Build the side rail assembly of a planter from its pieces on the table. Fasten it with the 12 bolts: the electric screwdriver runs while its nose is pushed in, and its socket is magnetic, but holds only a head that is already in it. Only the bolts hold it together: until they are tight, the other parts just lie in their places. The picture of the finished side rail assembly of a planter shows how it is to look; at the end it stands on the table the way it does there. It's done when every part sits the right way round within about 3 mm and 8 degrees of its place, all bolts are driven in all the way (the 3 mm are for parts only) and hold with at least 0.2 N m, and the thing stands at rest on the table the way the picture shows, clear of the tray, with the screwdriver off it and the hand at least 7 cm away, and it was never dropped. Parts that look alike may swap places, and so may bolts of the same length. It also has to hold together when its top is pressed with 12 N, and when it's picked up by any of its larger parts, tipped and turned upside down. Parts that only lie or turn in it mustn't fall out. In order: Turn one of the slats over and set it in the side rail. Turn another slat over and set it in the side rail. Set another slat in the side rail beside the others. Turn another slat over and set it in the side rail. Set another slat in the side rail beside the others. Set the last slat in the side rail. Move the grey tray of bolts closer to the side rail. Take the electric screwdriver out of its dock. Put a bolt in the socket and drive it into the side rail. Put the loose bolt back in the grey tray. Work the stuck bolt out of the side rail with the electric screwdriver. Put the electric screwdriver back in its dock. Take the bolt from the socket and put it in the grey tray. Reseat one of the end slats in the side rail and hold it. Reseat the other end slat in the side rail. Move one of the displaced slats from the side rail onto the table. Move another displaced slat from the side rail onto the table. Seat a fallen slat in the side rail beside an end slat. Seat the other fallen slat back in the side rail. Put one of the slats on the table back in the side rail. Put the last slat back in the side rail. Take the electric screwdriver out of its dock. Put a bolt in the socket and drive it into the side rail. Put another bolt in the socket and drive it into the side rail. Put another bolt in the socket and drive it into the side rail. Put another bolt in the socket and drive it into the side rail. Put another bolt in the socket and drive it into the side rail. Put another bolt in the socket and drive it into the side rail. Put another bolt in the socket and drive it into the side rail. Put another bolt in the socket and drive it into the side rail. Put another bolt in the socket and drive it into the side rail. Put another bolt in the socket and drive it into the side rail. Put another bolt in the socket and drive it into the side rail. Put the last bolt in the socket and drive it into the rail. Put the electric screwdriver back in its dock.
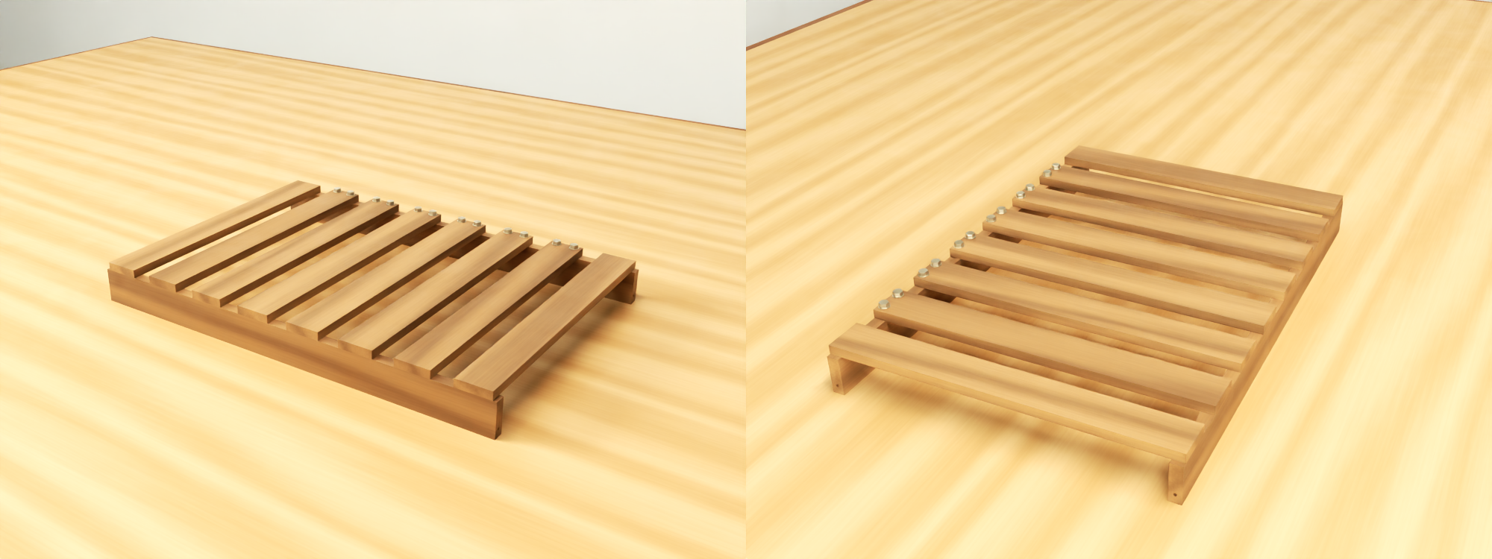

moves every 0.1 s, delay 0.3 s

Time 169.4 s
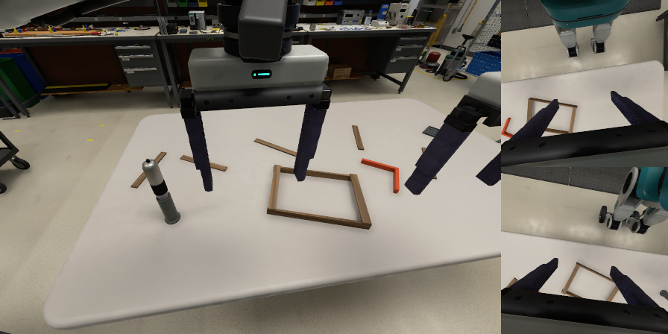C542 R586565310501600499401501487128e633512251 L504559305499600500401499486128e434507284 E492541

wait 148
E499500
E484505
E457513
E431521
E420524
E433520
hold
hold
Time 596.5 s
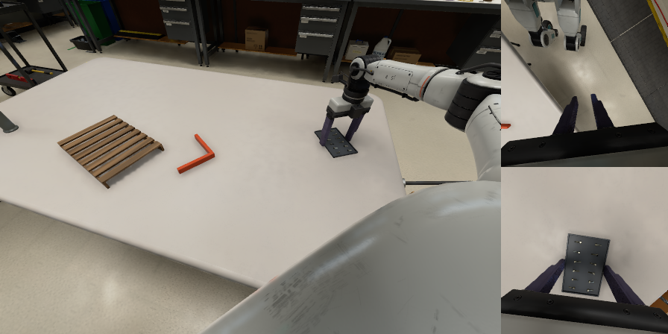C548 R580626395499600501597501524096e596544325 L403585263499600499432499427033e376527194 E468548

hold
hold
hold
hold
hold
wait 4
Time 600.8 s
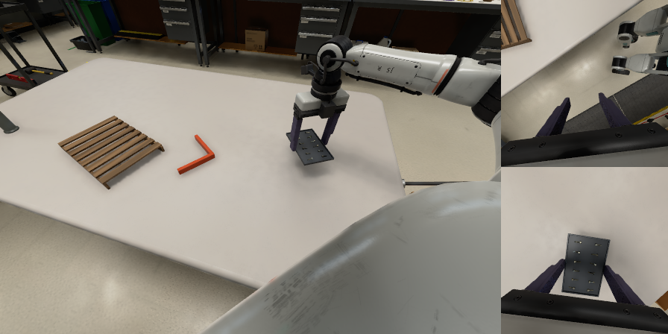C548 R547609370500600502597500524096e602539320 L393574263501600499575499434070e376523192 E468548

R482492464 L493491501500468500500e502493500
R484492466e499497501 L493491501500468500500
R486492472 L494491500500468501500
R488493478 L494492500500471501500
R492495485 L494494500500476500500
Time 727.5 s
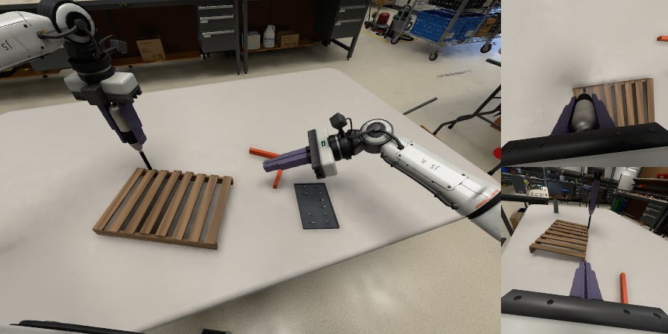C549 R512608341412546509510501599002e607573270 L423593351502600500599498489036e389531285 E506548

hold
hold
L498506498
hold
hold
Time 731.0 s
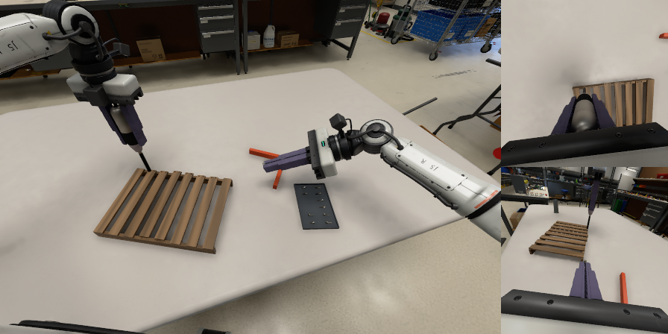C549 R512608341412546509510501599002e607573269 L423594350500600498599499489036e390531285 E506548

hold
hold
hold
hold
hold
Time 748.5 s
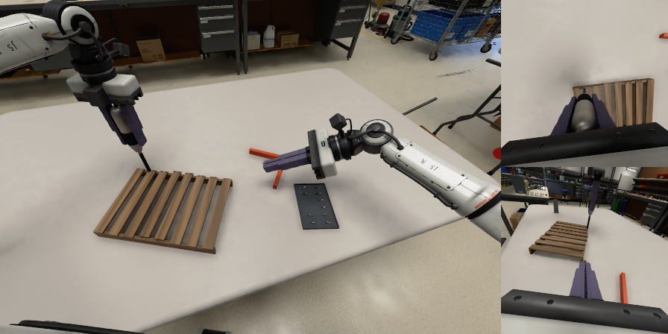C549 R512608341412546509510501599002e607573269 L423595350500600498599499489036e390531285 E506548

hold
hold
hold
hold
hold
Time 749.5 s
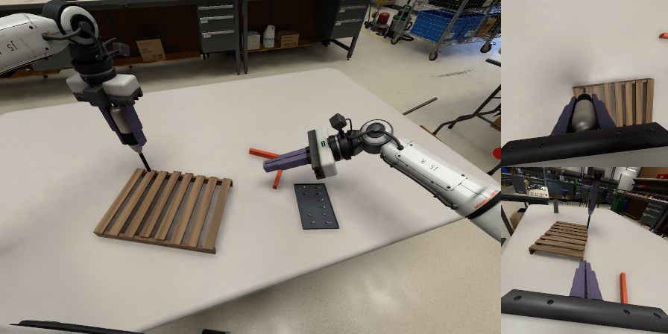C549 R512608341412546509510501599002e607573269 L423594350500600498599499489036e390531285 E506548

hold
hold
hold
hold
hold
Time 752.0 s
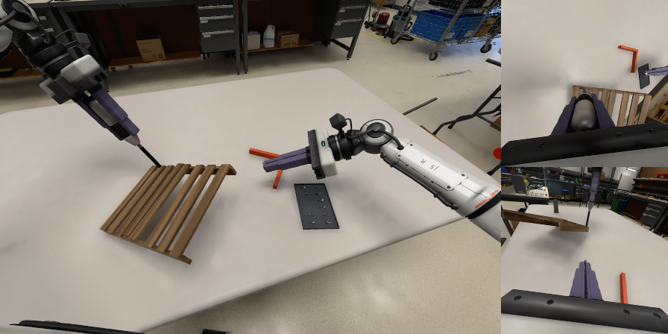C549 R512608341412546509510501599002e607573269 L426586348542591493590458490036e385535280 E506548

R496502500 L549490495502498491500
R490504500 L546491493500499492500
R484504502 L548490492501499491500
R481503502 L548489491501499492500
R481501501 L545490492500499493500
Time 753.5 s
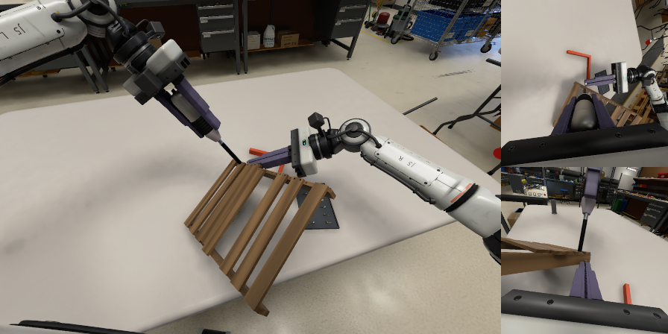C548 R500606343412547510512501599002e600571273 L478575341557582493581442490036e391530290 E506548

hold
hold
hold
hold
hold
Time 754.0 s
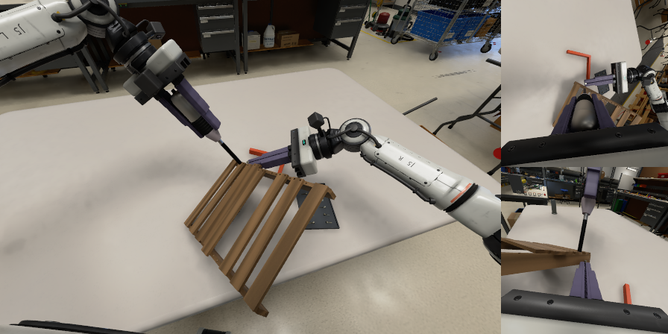C548 R500606343412547510512501599002e600571273 L478575341557582493581442490036e391530290 E506548

hold
hold
hold
hold
hold
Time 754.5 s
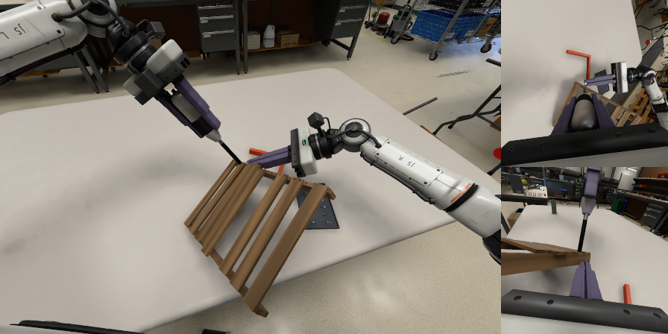C548 R500606343412547510511501599002e600571273 L478574341557582493581442490036e391530290 E506548

hold
hold
hold
hold
hold
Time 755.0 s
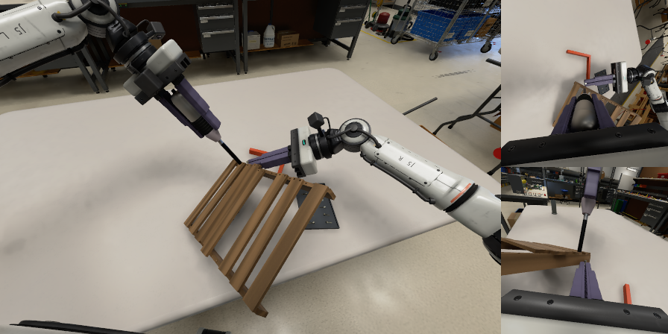C548 R500606343412547510511501599002e600571273 L478575341557581493581442490036e391530290 E506548

L502498501
hold
hold
hold
hold
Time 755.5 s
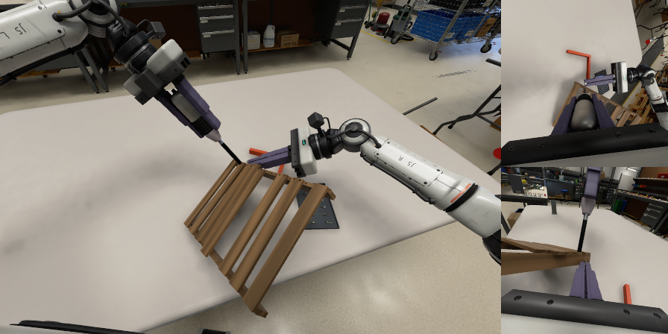C548 R500606343412547510511501599002e600571273 L478575341557582492581442491036e391530290 E506548

hold
hold
hold
hold
hold
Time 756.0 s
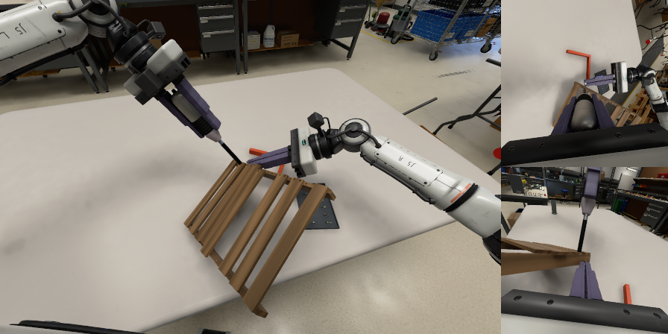C548 R499606343412547510511501599002e600571273 L478575341557582492581442490036e391530290 E506548

hold
hold
hold
hold
hold
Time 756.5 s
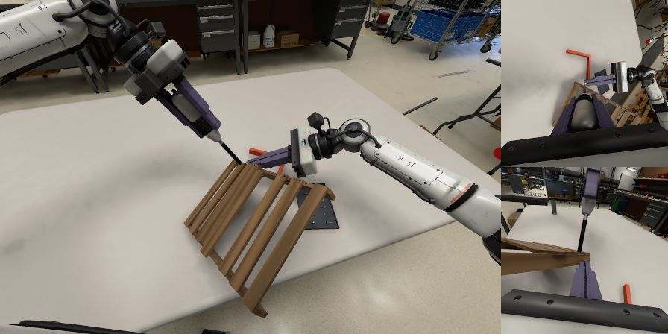C548 R499606343412546510511501599002e600571273 L478575341557582492581442491036e391530290 E506548

hold
hold
hold
hold
hold
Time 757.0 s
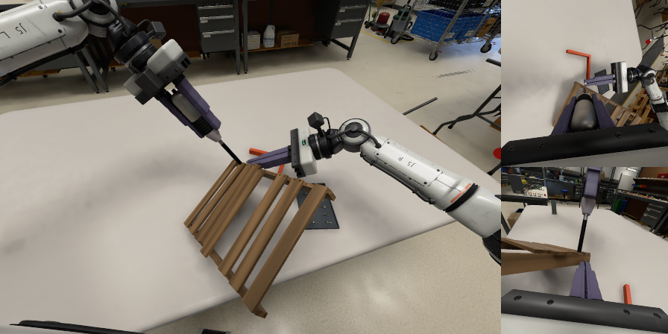C548 R499606343412546510511501599002e600571273 L478574341557582492581442490036e392530290 E506548

hold
hold
hold
hold
hold
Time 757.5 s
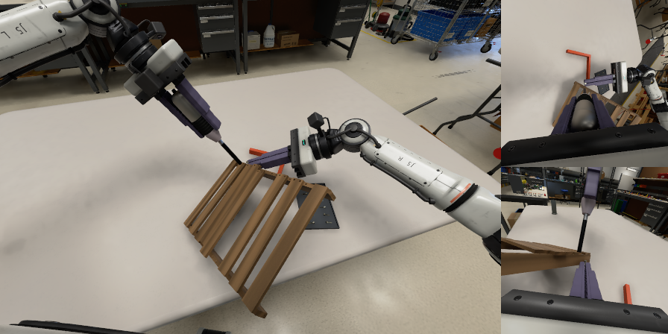C548 R499606343412546510511501599002e600571273 L478574341557582492581442490036e392530290 E506548

hold
hold
hold
hold
hold
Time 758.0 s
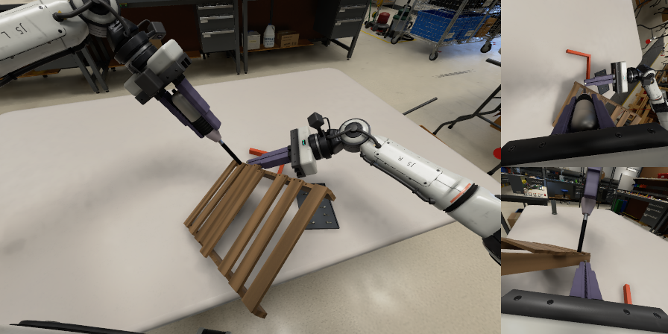C548 R499606343412546510511501599002e600571273 L478575341557582492581442490036e392530290 E506548

hold
hold
hold
hold
hold
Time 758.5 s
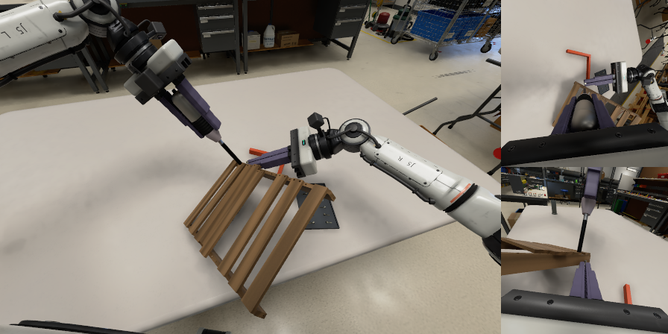C548 R499606343412546509511501599002e600571273 L478575341557582492581442490036e392530290 E506548

hold
hold
hold
hold
hold
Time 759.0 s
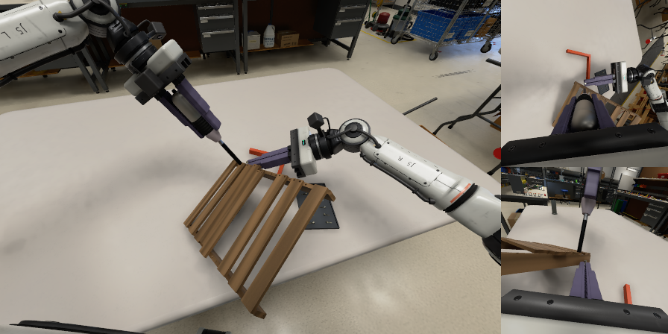C548 R499606343412546509511501599002e600571273 L478575341557582492581442491036e392530290 E506548

hold
hold
hold
hold
hold
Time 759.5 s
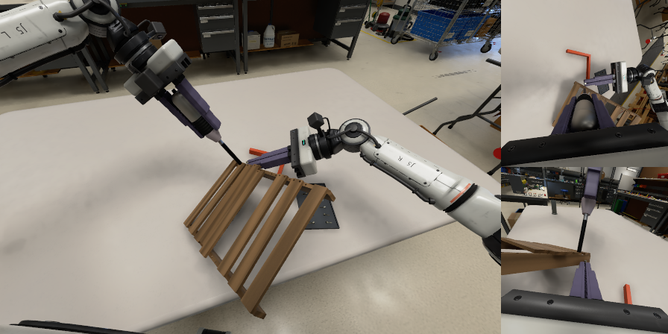C548 R499606343412546509511501599002e600571273 L478575341557582492581442490036e392530290 E506548

hold
hold
hold
hold
hold
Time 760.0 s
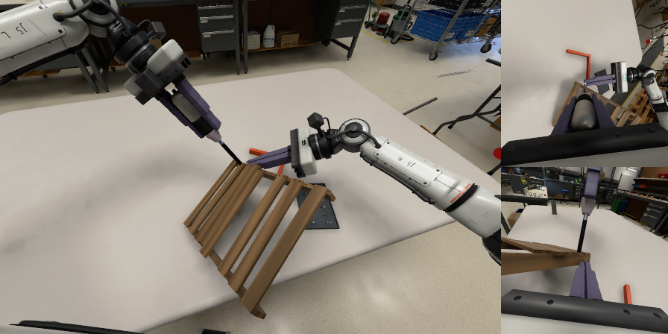C548 R499606343412546509511501599002e600571273 L478575341557582492581442490036e392530290 E506548

hold
hold
hold
hold
hold
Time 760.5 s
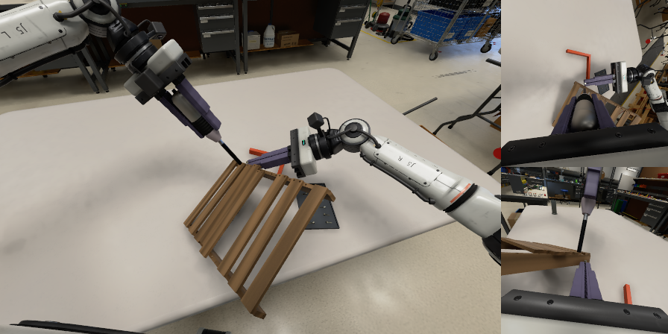C548 R499606343412546509511501599002e600571273 L478575341557582492581442490036e392530290 E506548

hold
hold
hold
hold
hold
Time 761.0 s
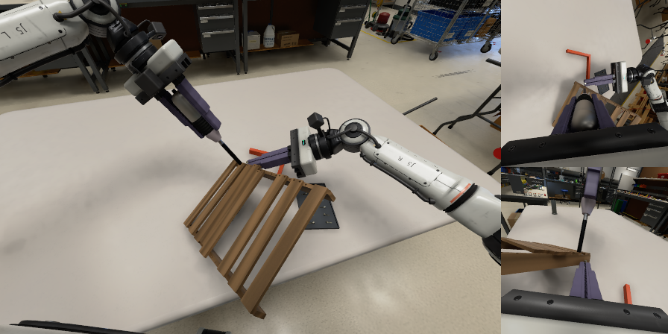C548 R499606343412546509511501599002e600571273 L478575341557582492581442490036e392530290 E506548

hold
hold
hold
hold
hold
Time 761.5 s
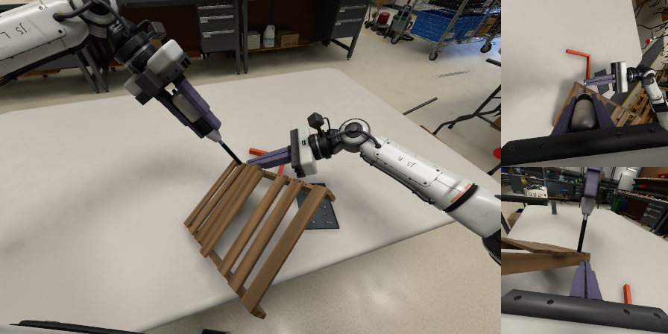C548 R499606343412546510511501599002e600571273 L478575341557582492581442490036e392530290 E506548

hold
hold
hold
hold
hold
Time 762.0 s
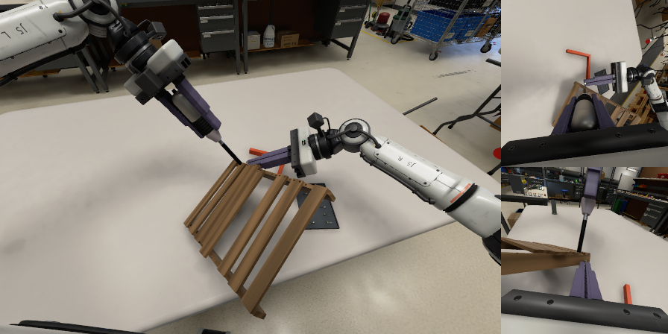C548 R499606343412546510511501599002e600571273 L478575341557582492581442490036e392530290 E506548

L500498502
L498498502
L494498503502498498500
L491499503
L486499504502499500500
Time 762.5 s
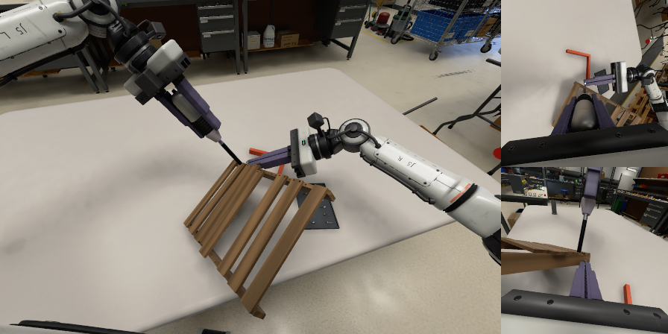C548 R499606343412546510511501599002e600571273 L478575341558581492581442490036e392530290 E506548

L482500505501499502500
L479500505501500504500
L480500503500501504500
L478501504500500504500
L475502505500500504500
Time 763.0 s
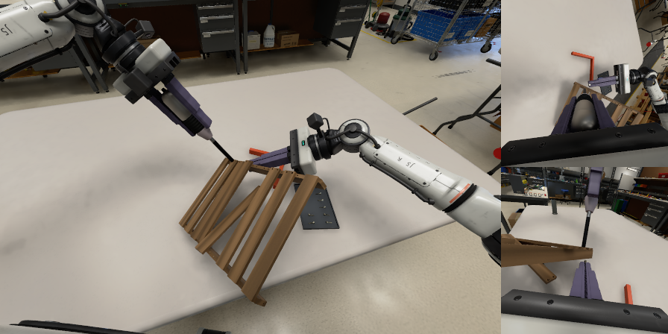C548 R499606342412547509511502599002e599571273 L471575343557582494582443491036e389531288 E506548

L474501506501500504500
L474501505501500505500
L473502505500500505500
L473503506500501505500
L472504506500500506500
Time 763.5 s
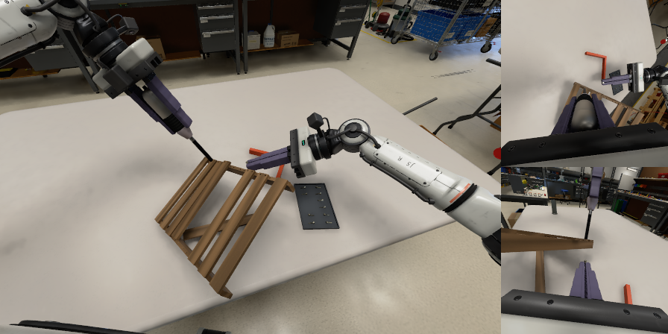C548 R499606343412547509511501599002e599571273 L460576346550586495586450490036e387530286 E506548

L473504505501500506500
L473504505501500506500
L473504505500500505500
L475504505500500506500
L476504505501500506500
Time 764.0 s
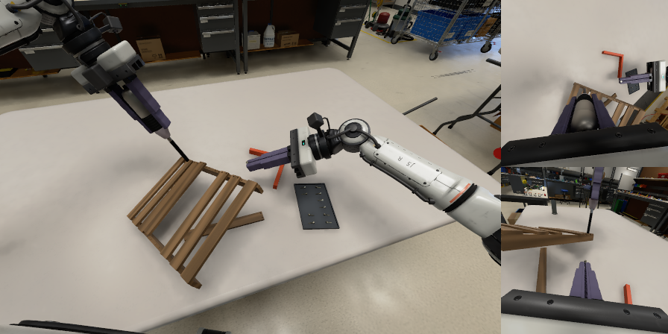C548 R499606343412546509511501599002e599571273 L443579349539592497592461489036e386529285 E506548

L478504505501501506500
L478505504500500506500
L480505504500500506500
L483504504501500505500
L485505503501500505500
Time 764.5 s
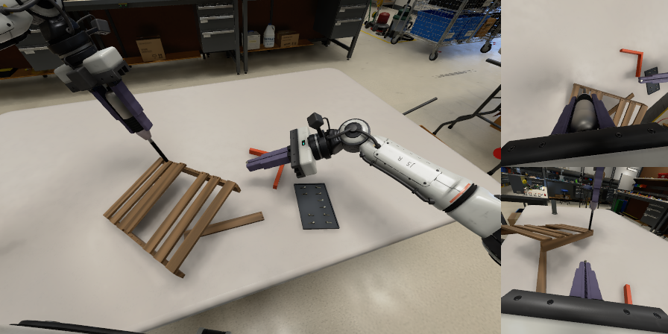C548 R499606343412547509511501599002e599571273 L430582352527596499595473488036e385529284 E506548

L487506502501500505500
L490506502501500505500
L493506501500500505500
L498505500500500504500
L501505499500500503500
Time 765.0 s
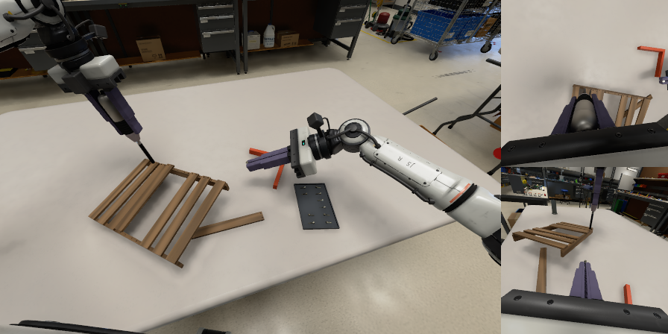C548 R499606343412547509511501599002e599571273 L421586354516599501598484488036e385529284 E506548

L503505499501500503500
L503506498501500503500
L503506499501500503500
L502506499501500502500
L502505498500500501500
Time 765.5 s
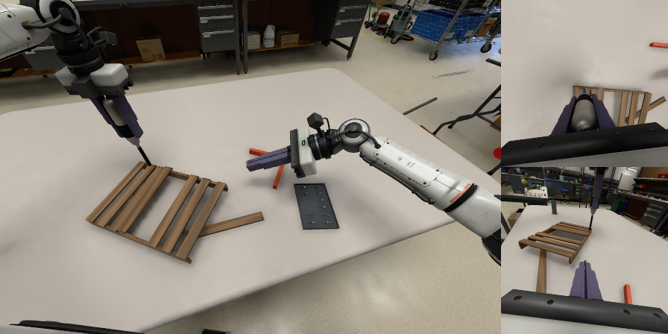C548 R499606343412546509511501599002e599571273 L421589354507600501599493488036e386529285 E506548

L502504498500500500500
L501504498501500500500
hold
hold
hold
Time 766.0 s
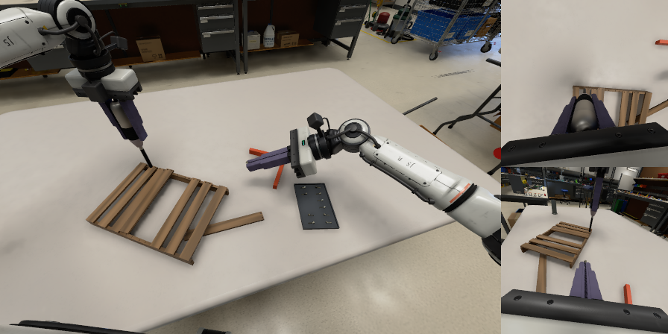C548 R499606343412546509511501599002e599571273 L422591354501600502599499488036e388529287 E506548

hold
hold
L499502499
hold
hold
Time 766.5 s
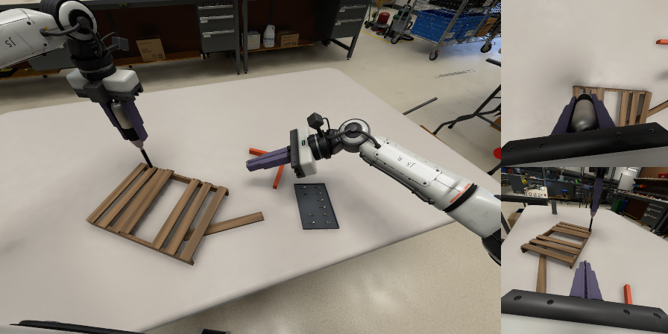C548 R499606343412546509511501599002e599571273 L422591354501600502599499488036e388529287 E506548

hold
hold
hold
hold
hold
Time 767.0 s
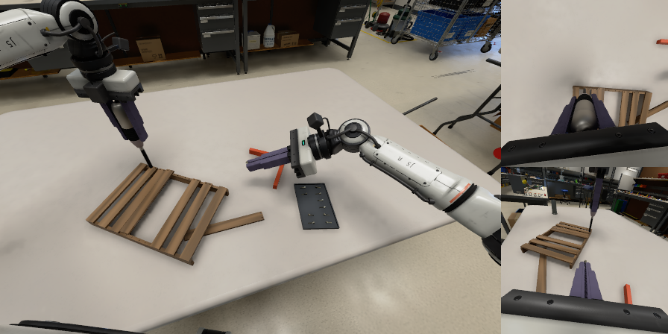C548 R499606343412546509511501599002e599571273 L422591354501600502599499488036e388529287 E506548

hold
hold
hold
hold
hold
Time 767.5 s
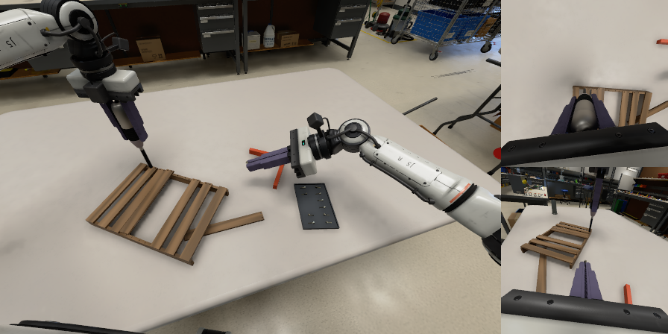C548 R499606343412546509511501599002e599571273 L422591354501600502599499488036e388529287 E506548

hold
hold
hold
hold
hold
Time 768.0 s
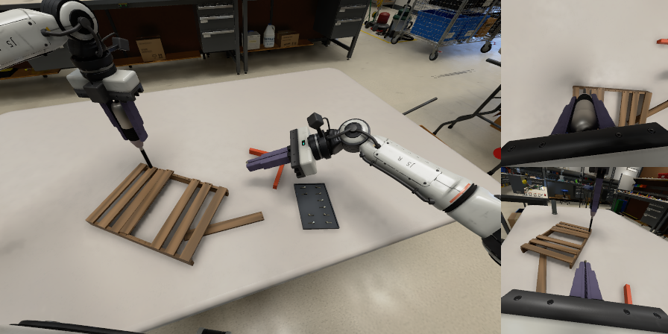C548 R499606343412546509511501599002e599571273 L422591354501600501599500488036e388529287 E506548

hold
hold
hold
hold
hold
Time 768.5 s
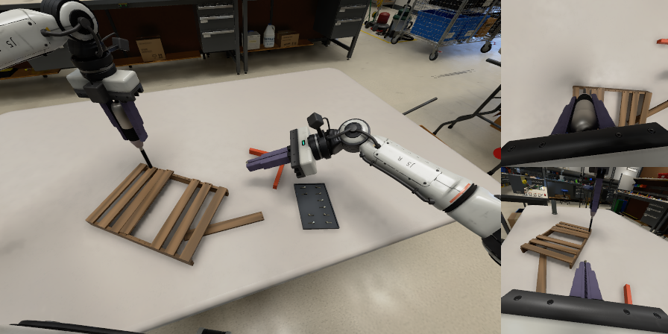C548 R499606343412546509511501599002e599571273 L422591354501600501599500488036e388529287 E506548

hold
hold
hold
hold
hold
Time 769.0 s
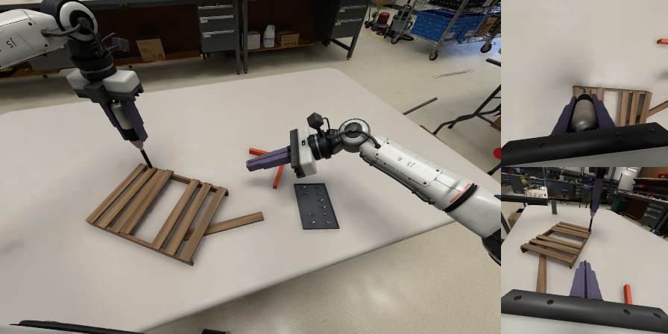C548 R499606343412546509511501599002e599571273 L422591354501600501599500488036e388529287 E506548

hold
hold
hold
hold
hold
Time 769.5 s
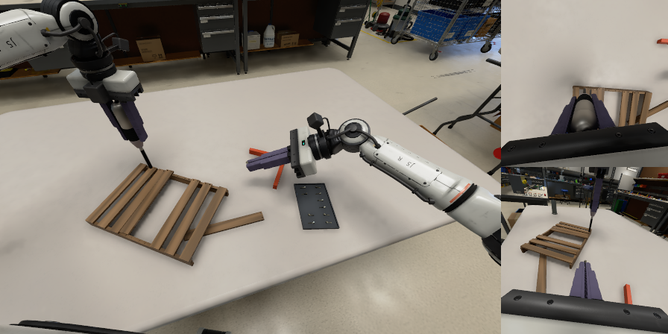C548 R499606343412546509511501599002e599571273 L422591354501600501599500488036e388529287 E506548

hold
hold
hold
hold
hold
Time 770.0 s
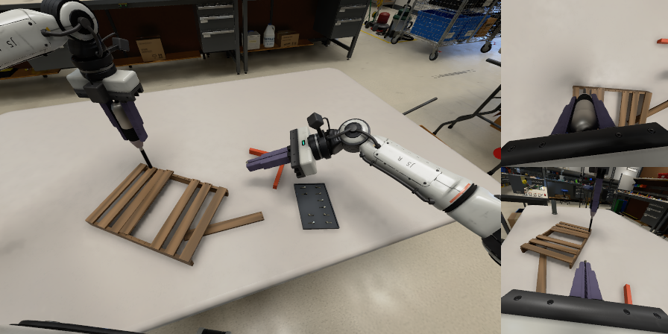C548 R499606343412546509511501599002e599571273 L422591354501600501599500488036e388529287 E506548

hold
hold
hold
hold
hold
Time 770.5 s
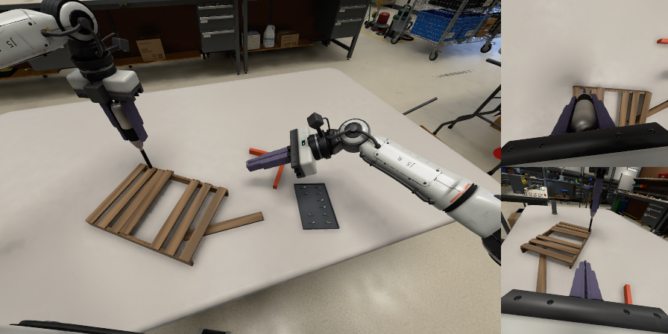C548 R499606343412546509511501599002e599571273 L422591354501600501599500488036e388529287 E506548

hold
hold
hold
hold
hold
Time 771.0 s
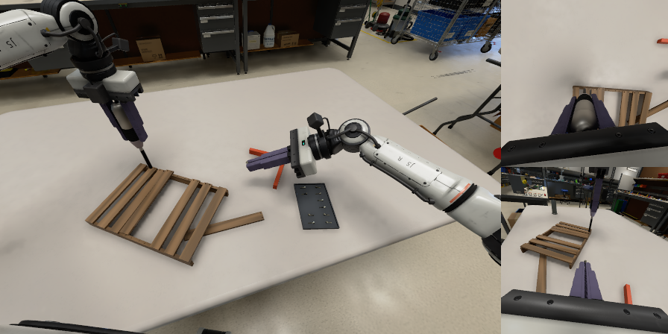C548 R499606343412546509511501599002e599571273 L422591354501600501599500488036e388529287 E506548

hold
hold
hold
hold
hold
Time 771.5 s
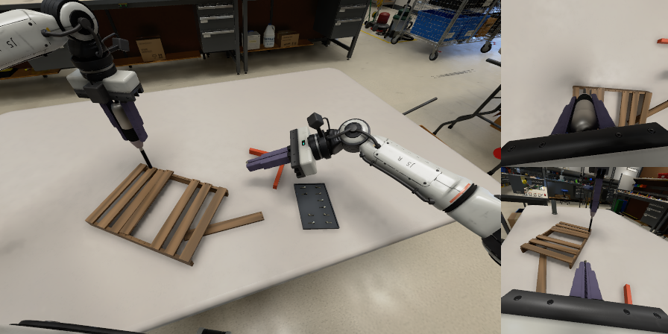C548 R499606343412546509511501599002e599571273 L422591354501600501599500488036e388529287 E506548

hold
hold
hold
hold
hold
